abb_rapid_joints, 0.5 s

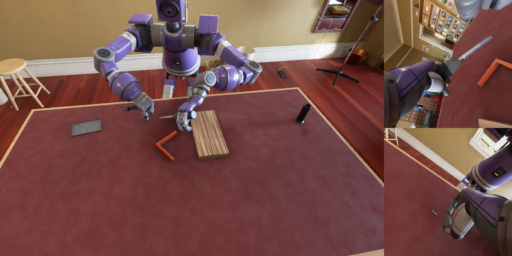R joints 123 23 -110 83 119 -96 -136, 445 -106 27, 0 0 -100, -98 -20 0, 2, tips 18 34 106, 19 60 108, 6 44 74, -10 40 66. L joints 100 51 -64 111 42 -53 11, 633 143 174, 53 14 -83, -64 72 -29, 0, tips 19 -68 114, 22 -74 125, 5 -43 122, -13 -61 121. Torso joints 328. Base. Camera 1206 211 789, -68 -6 -73, -11 99 2
T_ROB_R: MoveAbsJ [122.8,22.8,-110.2,82.6,119.3,-95.8,-135.7], vmax, fine, tool0;
T_ROB_R: g_MoveTo 2.2;
T_ROB_R: Set_thumb [17.7,34.4,106.2];
T_ROB_R: Set_index [18.6,59.6,108.0];
T_ROB_R: Set_middle [5.8,43.7,74.5];
T_ROB_R: Set_ring [-9.9,40.5,66.2];
T_ROB_L: MoveAbsJ [99.8,51.0,-63.9,111.2,41.6,-53.0,10.6], vmax, fine, tool0;
T_ROB_L: g_MoveTo 0.0;
T_ROB_L: Set_thumb [18.6,-67.9,114.4];
T_ROB_L: Set_index [21.7,-73.6,124.8];
T_ROB_L: Set_middle [5.4,-43.0,121.8];
T_ROB_L: Set_ring [-12.6,-61.3,121.3];
Set_torso [328.1];
Set_base [0.0,0.0,0.0];

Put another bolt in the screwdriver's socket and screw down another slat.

T_ROB_R: MoveAbsJ [122.3,24.5,-110.4,82.7,118.4,-95.7,-136.6], vmax, fine, tool0;
T_ROB_R: g_MoveTo 1.7;
T_ROB_R: Set_thumb [17.5,34.2,106.9];
T_ROB_R: Set_index [18.5,59.5,108.0];
T_ROB_R: Set_middle [5.7,43.8,74.7];
T_ROB_R: Set_ring [-9.9,40.5,66.3];
T_ROB_L: MoveAbsJ [100.0,51.0,-63.8,111.2,41.9,-53.1,10.7], vmax, fine, tool0;
T_ROB_L: Set_thumb [20.1,-89.0,98.3];
T_ROB_L: Set_index [20.9,-63.9,123.0];
T_ROB_L: Set_middle [4.8,-37.6,118.5];
